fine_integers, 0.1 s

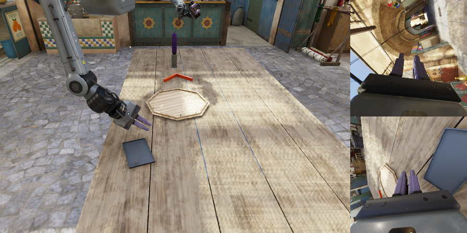R 314 -554 86, 59 40 -70, -35 -65 -67, 10. L 426 166 411, 20 -96 21, 61 -4 -79, 27. Base. Camera 537 -1257 595, -13 83 -54, 99 16 1
31420,-55431,8642,-23237,7515,-6371,1005,42615,16580,41100,3537,16182,-18703,2653,0,0,0

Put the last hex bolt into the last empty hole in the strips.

31052,-57712,8518,-23774,5753,-7458,1005,42593,16585,41096,3542,16181,-18702,2653,-1,0,0
